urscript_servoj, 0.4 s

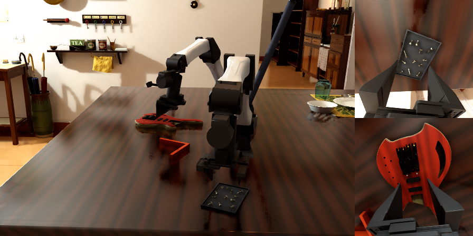R joints 52 38 71 68 100 -108, 399 18 816, 16 -6 -98, -35 -94 0, 64. L joints -75 42 62 77 90 -1, 160 688 818, -1 -1 -100, -96 27 0, 75. Camera 263 1599 1262, 4 -96 -28, -100 -4 1
servoj([0.9031, 0.6662, 1.2350, 1.1897, 1.7375, -1.8855]) # right
rq_move(37) # right
servoj([-1.3149, 0.7282, 1.0851, 1.3405, 1.5739, -0.0126]) # left
rq_move(0) # left

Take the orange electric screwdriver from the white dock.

servoj([0.8426, 0.5182, 1.4465, 1.0363, 1.7310, -1.7069]) # right
rq_move(0) # right
